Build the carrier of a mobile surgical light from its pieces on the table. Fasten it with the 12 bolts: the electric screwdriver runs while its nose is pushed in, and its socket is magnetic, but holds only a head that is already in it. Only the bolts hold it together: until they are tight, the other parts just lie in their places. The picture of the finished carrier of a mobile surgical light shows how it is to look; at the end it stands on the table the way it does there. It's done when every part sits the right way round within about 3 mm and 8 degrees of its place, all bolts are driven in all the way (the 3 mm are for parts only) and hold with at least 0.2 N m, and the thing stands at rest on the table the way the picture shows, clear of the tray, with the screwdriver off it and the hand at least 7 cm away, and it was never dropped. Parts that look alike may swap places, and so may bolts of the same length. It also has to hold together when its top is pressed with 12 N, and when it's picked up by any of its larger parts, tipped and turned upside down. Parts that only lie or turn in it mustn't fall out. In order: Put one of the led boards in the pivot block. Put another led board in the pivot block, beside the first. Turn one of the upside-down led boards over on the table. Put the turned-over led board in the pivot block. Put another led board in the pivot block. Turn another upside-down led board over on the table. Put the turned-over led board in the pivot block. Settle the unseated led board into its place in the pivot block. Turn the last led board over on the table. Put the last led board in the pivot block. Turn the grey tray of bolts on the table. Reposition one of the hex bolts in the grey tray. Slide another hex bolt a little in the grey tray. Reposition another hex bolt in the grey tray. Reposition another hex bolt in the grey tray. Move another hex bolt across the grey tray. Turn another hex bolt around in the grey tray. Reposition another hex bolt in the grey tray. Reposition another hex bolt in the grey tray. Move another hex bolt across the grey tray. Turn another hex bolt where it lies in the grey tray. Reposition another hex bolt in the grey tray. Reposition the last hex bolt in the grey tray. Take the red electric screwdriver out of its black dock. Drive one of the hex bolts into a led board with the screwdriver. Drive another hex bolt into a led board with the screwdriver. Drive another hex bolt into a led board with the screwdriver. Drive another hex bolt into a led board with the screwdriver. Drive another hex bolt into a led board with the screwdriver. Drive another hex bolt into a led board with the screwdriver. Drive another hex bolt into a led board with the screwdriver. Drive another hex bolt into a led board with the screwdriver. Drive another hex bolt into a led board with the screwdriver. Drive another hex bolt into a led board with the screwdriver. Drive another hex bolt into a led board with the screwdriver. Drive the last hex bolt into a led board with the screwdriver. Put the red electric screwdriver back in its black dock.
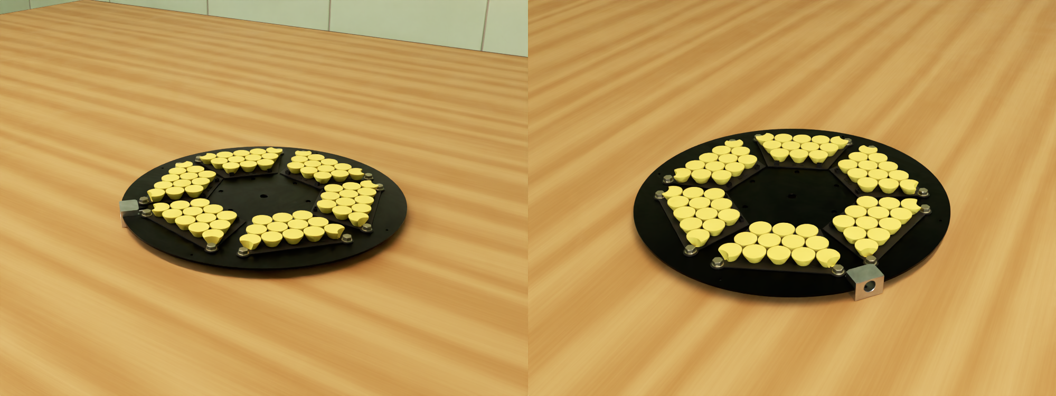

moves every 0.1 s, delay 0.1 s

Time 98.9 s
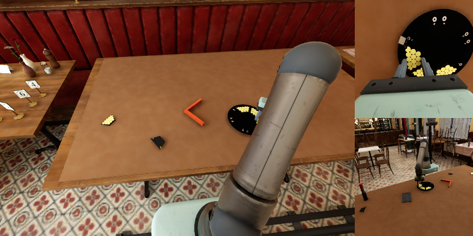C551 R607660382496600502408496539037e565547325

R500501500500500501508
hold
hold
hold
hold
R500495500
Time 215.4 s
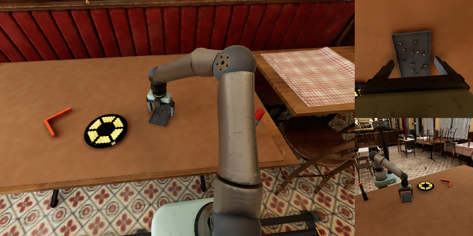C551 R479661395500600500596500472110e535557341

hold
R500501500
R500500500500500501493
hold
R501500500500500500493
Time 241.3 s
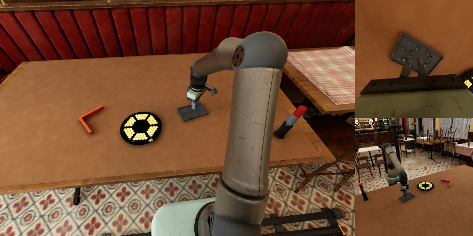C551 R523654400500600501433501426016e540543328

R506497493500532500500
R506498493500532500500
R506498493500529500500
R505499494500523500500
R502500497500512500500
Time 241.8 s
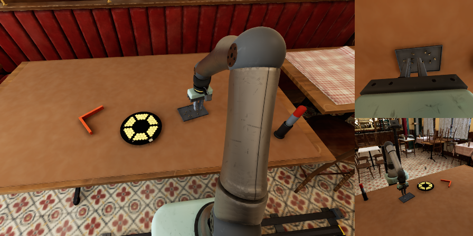C551 R527653396501600501403501476016e536540324

hold
R500500500500500500500
hold
R500499500
hold
hold
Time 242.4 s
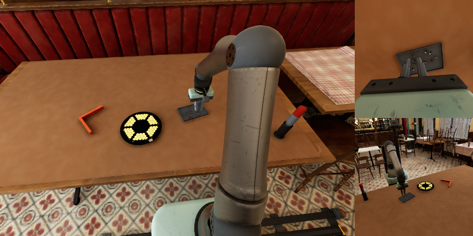C551 R527653395501600501402501482016e536539324

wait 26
R500503500
R501508499500501500500
R501513498499502500500
R500516498499502500500
R500516498500502500500
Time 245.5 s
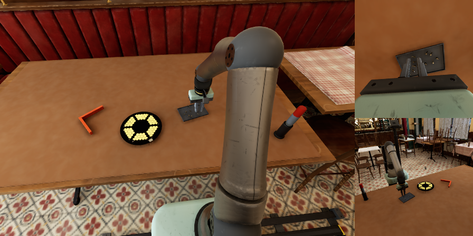C551 R527657395501600500401501484016e536541327

R500512499
R500508499
hold
hold
R500500500500500500497
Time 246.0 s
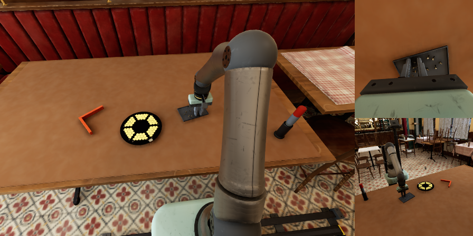C551 R527662394501600500401501485016e536543328

R500500500500500500496
hold
R500500501500500500497
hold
R500500500
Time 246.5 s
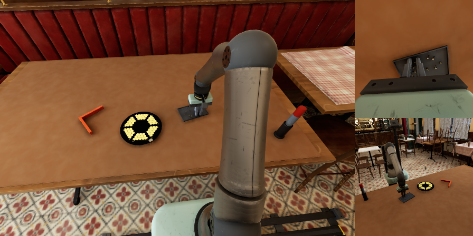C551 R527662395501600500401501485011e536543328

hold
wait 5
R500495499
R500488499500499500500
R500490496500496500500
R500497493500493500500
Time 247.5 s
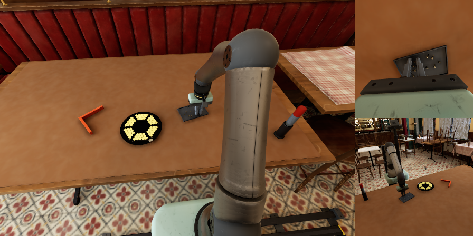C551 R527659394501600500401501484011e536541326

R500504493500494500500
R500509496
R500508499
R500503500500500500505
hold
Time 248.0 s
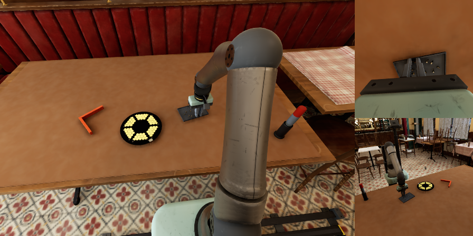C551 R527661392501600500403501477012e536541326

hold
hold
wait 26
R500496500
R500490501
R495487504500493500500
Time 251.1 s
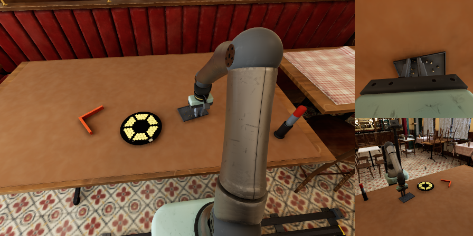C551 R527659392501600500403501477016e536540325

R487487510500484500495
R483488514500478500500
R481490516500475500500
R483494514500477500500
R486496511500482500500
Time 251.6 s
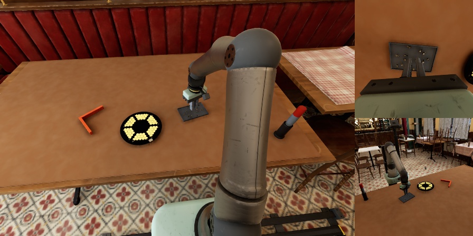C551 R519653398500600501419501441011e536542327

R491497507500489500500
hold
hold
hold
hold
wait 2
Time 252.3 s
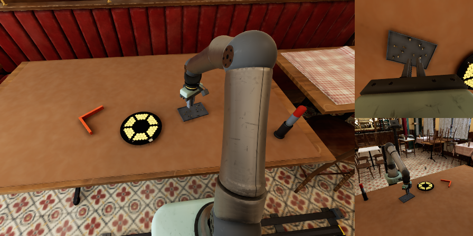C551 R516653400500600501425501434011e536543328

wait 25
R500504500
R501510499500499500500
R502515498
R502517498
R501516499
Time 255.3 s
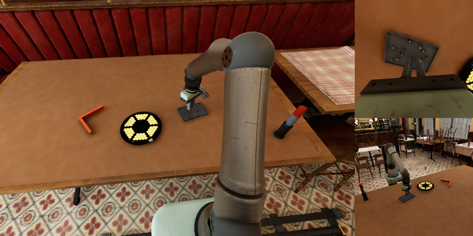C551 R517658400500600501426501433011e536545331

R500512499
R500507500500499500500
R500504500
R500501500
hold
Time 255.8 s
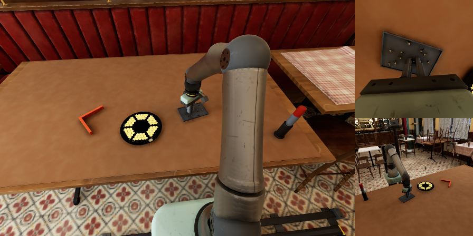C551 R517662399500600500426501432011e536547332

R500500500500500500497
R500500500
hold
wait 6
R500499500500501500500
R500493501500504500500
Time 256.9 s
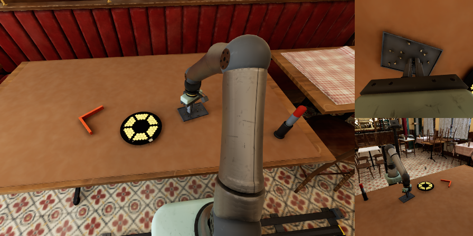C551 R517662399500600500426501433007e536547332

R499486501500508500500
R497489502500518500500
R496495504500529500500
R495499505500534500500
R495500505500535500500
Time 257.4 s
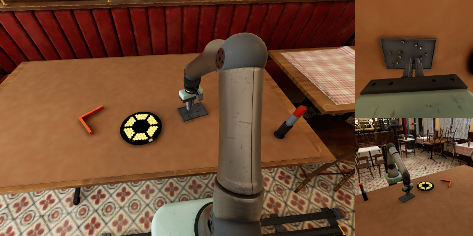C551 R515658401500600500405501468007e531545331

R495501505500534500500
R495500505500534500500
R495499505500535500500
R495500504500535500500
R496500504500535500500
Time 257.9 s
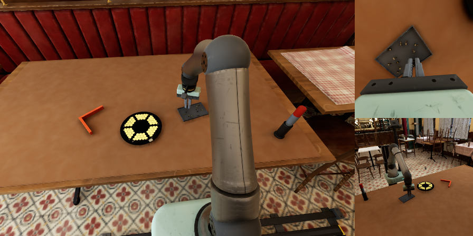C551 R512658404500600500406501535007e524547332

R495500505500535500500
R495502505501533500500
R496503504501530500500e492504502
R498506503500521500500
R499510502500509500500
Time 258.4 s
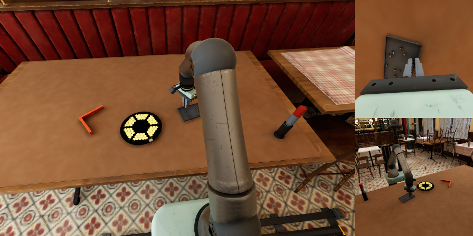C551 R510659407500600500440500580007e518549333

R499508500500502500500
R500502500500501500503
hold
hold
hold
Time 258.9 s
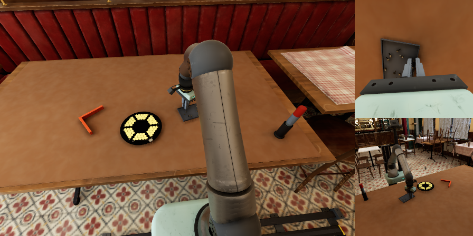C551 R510661407500600500442500582009e518550333

hold
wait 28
R501495499500498500500
R501488498500494500500
R500485496500485500500
R500489493500474500500
